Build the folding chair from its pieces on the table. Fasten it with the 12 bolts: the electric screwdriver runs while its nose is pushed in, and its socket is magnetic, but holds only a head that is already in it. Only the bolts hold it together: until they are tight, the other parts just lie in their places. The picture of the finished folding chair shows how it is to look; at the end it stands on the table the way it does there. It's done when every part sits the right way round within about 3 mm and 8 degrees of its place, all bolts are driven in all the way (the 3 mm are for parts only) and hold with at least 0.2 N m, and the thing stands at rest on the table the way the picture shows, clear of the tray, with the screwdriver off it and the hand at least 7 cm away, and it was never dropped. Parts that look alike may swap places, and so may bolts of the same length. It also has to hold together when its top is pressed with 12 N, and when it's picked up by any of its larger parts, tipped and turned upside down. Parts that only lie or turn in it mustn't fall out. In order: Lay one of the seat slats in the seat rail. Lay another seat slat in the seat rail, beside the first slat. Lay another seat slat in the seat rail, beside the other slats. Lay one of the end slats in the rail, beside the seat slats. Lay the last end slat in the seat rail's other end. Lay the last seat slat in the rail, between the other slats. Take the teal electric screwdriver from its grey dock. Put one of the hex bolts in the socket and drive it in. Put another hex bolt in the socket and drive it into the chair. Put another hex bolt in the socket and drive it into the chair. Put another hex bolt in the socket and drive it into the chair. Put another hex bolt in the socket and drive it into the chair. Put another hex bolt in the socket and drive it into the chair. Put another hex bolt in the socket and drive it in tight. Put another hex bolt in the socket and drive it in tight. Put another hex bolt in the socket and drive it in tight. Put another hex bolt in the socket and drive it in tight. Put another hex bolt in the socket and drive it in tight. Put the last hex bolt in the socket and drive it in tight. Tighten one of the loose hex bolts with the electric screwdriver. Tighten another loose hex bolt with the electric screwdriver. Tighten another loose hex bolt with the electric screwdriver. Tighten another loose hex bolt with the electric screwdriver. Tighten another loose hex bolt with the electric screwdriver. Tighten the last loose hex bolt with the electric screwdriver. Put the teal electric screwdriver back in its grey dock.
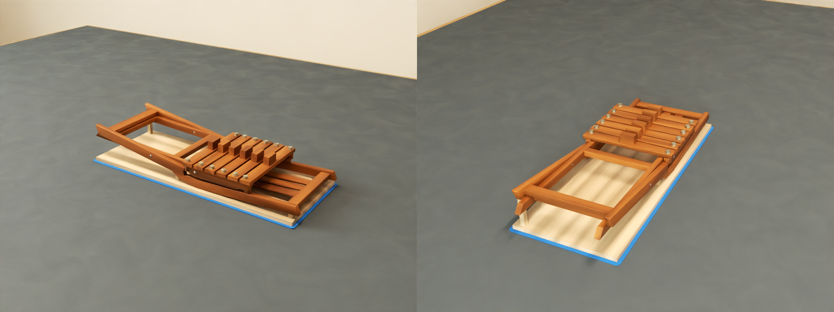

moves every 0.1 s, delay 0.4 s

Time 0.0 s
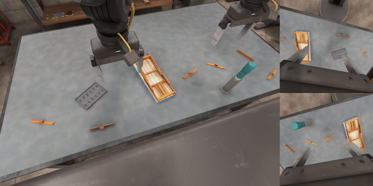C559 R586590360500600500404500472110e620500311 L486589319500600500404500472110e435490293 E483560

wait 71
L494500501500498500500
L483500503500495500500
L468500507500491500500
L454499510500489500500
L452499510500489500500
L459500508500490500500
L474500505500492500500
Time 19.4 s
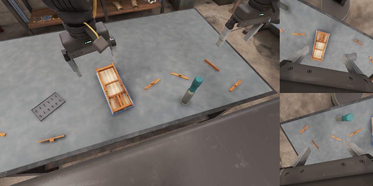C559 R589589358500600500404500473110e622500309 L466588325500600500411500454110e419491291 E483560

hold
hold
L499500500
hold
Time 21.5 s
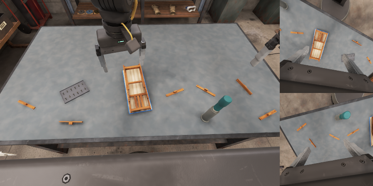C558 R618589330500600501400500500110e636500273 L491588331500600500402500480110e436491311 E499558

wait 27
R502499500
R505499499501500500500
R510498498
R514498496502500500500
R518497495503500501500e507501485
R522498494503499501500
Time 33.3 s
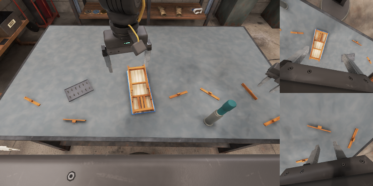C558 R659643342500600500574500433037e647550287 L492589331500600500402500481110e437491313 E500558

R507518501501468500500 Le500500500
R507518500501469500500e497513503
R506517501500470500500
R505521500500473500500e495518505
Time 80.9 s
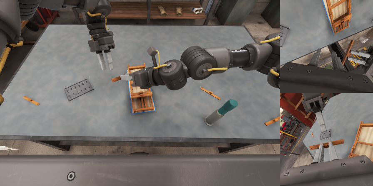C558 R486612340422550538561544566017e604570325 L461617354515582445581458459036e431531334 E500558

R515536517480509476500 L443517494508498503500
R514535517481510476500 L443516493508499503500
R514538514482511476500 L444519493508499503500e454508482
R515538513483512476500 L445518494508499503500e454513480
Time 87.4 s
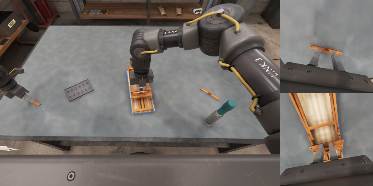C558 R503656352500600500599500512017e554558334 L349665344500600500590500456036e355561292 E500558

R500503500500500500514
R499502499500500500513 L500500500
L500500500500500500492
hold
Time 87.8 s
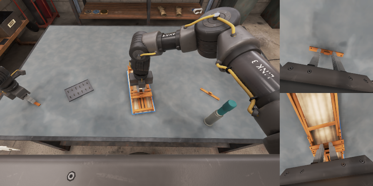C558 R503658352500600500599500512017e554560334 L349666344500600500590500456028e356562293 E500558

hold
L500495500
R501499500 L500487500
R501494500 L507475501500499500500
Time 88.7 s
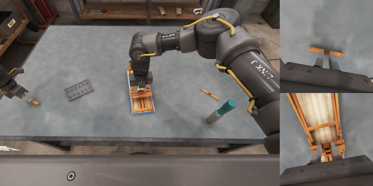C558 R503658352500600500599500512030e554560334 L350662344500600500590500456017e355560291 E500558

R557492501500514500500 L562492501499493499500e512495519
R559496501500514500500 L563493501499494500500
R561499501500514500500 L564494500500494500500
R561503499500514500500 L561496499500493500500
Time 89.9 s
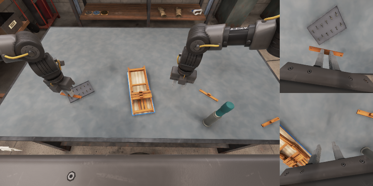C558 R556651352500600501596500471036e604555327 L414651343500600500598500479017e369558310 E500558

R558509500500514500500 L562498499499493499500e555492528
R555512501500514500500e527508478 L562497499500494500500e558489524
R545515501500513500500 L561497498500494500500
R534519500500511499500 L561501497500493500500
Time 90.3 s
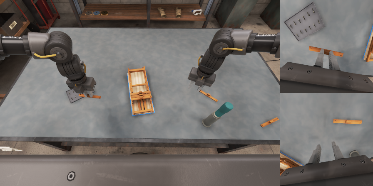C558 R582655352500600500587500451036e624558315 L442651341500600500599500489017e392557326 E500558

R519515501501507499500 L562501500500493499500
R507515500 L561505501500493499500
R500510501500501500500 L562505501500494500500e562501506
R498505500e498503502 L560504500500494500500e564493502
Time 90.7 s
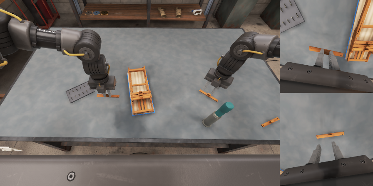C558 R601659352499600500577500436036e631560308 L466648340500600500600500497017e414554335 E500558

L551506500500494500500
L539508500501495499500
L521515498501497499500
L509514499
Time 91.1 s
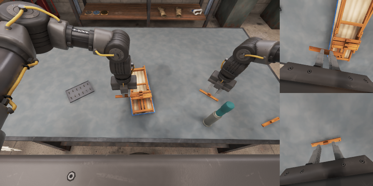C558 R605663352500600500574500433036e632562307 L491648340500600499600500506017e439553337 E500558

L502511500500499500500
R500500500 L501506500
hold
hold
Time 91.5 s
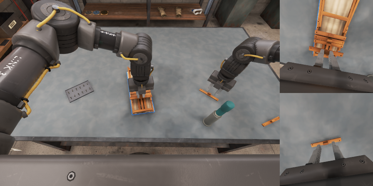C558 R604663352500600500574500433036e631562308 L504653340501600500599499512017e449557336 E500558

hold
L499500500
R500500500
hold
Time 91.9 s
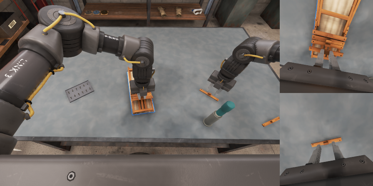C558 R604663352500600500574500433036e631562308 L504655340501600500599499513017e450559335 E500558

hold
hold
hold
hold
hold
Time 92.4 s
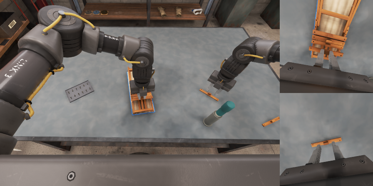C558 R604663352500600500574500433036e631562308 L504655340501600499599499513017e450559335 E500558

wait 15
R499506500 L500503501501500500500
R498512500 L500506502502500501500
R498513500 L500508501
R498509500 L500508500
R499506500 L499508500
R499504500500500500476 L499506500
L499504501
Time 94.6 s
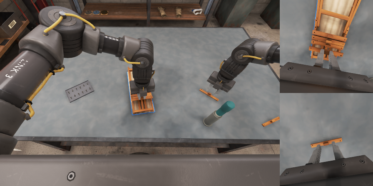C558 R604666352500600500574500433036e630564308 L505657340500600501599500513017e451560335 E500558

R500500500 L500503501500500500515
L501502500500500500513
hold
hold
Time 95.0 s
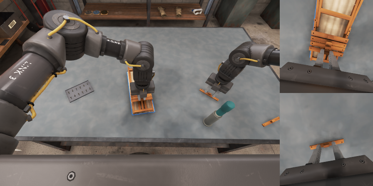C558 R604669352500600500574500433027e630565309 L504660340500600501599500513017e451562335 E500558

R500499500500500500493
R499494500
R498486500 L500499500
R492476500500498500500 L500494499
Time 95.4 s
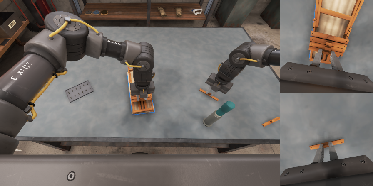C558 R604669352500600500574500433017e630565308 L504660340500600501599500513030e451562335 E500558

R484468500500496500500 L499486499
R469469503500493500500 L495474499500502500500
R454474505500489500500 L488464499500505500500
R444483506500487500500e470489525 L475459500500510500500
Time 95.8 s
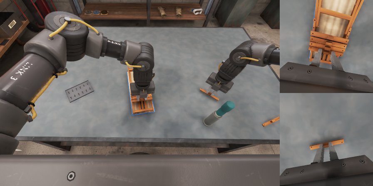C558 R603665352500600500574500433017e631562308 L504660340500600501599500513030e451562335 E500558

R441487505500486500500 L462460500499514500500
R439491502500486500500 L453463500499517500500
R438494501500486500500 L450467498499519500500
R439495502500486500500 L449469498499519500500
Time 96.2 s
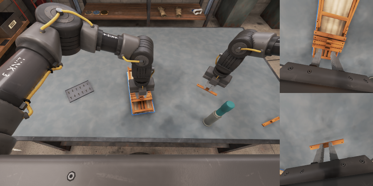C558 R590655353500600501581501442017e624557314 L502649340500600502600500509030e445552336 E500558

R440495503500486500500 L448470498499519500500
R441494503500486500500e453495520 L448471499500519501500e450472485
R441493503500487500500 L448470499500519501500
R439495504500486501500 L448469499499518501500
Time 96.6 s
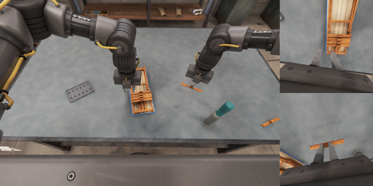C558 R567652355500600501591500458017e609557324 L484636340500600501599500485030e426541335 E500558

R438497506500486501500 L447468500499518500500e454466473
R438500506500486500500 L447470500499519500500
R439500507501486500500 L448470499499519500500e458471467
R439502506501486500500 L455474498499516500500
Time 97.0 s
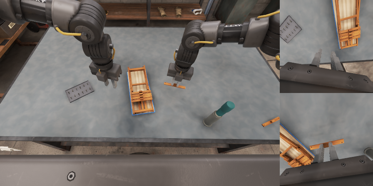C558 R547649356500600501596500473017e595555330 L467625340500600501593500464030e411532331 E500558

R442505505500487500500 L464480498500513501500
R453509503500487500500 L479489499500508501500
R466513501501489501500 L491496500
R482514500501492501500
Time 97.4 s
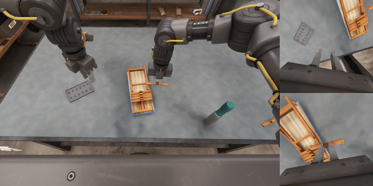C558 R520649359500600500600500494017e567555335 L444612340501600500579500439030e389519317 E500558

R492514499
R499508499
R500504499
R500501500
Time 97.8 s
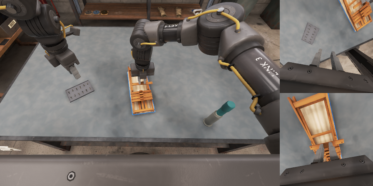C558 R503653361500600500599500510017e551559334 L436608340500600500573500432030e385518313 E500558

hold
hold
hold
hold
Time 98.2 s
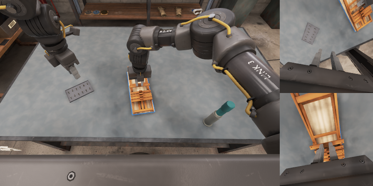C558 R501655360499600501599501512017e550560334 L436608340500600500573500432030e385518313 E500558

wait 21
R501503500
R501506500501500500500
R501508500
R500508500
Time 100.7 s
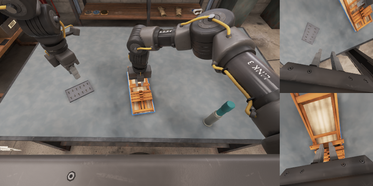C558 R501656360499600501599501512017e550560334 L436608340500600500573500432030e385518314 E500558

R500506500
R500505499
R501503499
R501503499500500500515
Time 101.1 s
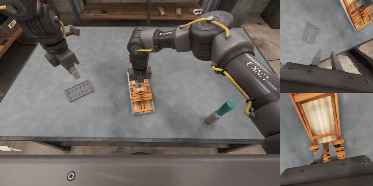C558 R502658361499600502599500512017e550562333 L436608340500600500573500432030e385518313 E500558

R500501499500500500513
hold
hold
R500498500
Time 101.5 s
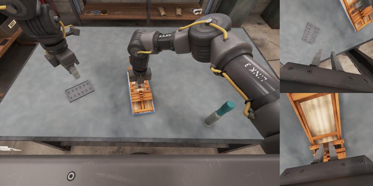C558 R502660360499600502599500512017e550563333 L436608340500600500573500432030e385518314 E500558

R501492500
R503485500500500500506
R511477499500502500500
R523474498500505500500e528478505
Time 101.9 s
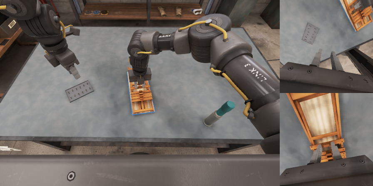C558 R502660360499600502599500512030e550563333 L436608340500600500573500432030e385518314 E500558

R540476497500512500500 Le500499500
R552483497499518500500
R558488499499524501500
R560497499499526501500
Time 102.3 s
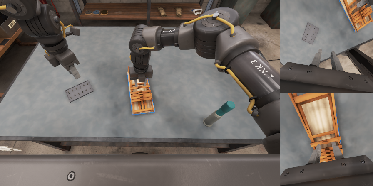C558 R506652360499600502600500510036e556557334 L436607340500600500573500432030e385517313 E500558

R559498501500527500500
R560500502499528500500
R563501501499529500500e551495487
R564502500499528500500 Le500500500
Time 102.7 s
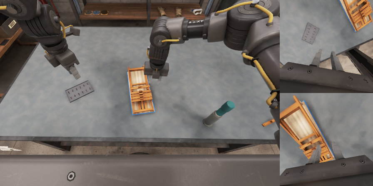C558 R527647359499600502598502481036e578554334 L436608340500600500573500432030e385518314 E500558

R562503499500527500500e547496483
R559506498500528500500 Le500504498
R558502496500528500500
R560505491499528500500e545504475
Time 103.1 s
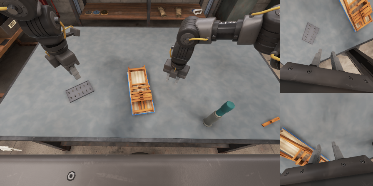C558 R551649359499600501584501445036e598555329 L436609340500600500573500432030e385519314 E500558

R558500489500528500500
R557502486500528500500
R556502485500528500500
R556503485499528500500
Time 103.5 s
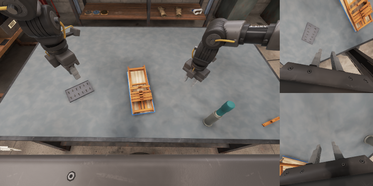C558 R571649357499600501561501421036e612555323 L436608340500600500573500432030e385518314 E500558

R557503483499528500500e534501467
R558502480499528500500 L500500500
R556502476500527500500
R554502474500528500500
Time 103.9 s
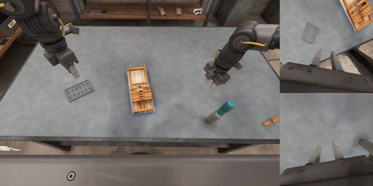C558 R596649351500600501523501403036e631554308 L436607340500600500573500432030e385517313 E500558

R553503472500528499500e526500461
R552502473500528499500
R551502472500528500500
R552505470499528500500
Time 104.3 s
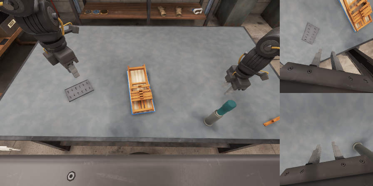C558 R618649342500600501485501401036e644555293 L436606340500600500573500432030e385516313 E500558

R552505471500528500500
R552505471500528500500
R552505472500528500500
R551507472499528500500
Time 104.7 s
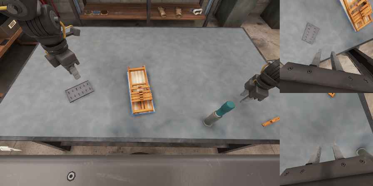C558 R638652331500600501449501414036e652557277 L436608340500600500573500432030e385518314 E500558

R551511472499527499500
R550513473500525499500
R541515477500520499500
R527516484500514500500
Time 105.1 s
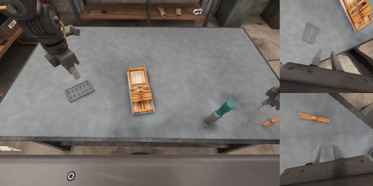C558 R658655319500600500421500439036e657558265 L436608340500600500573500432030e385518314 E500558

R512515493500507500500
R503513498
hold
R499503500
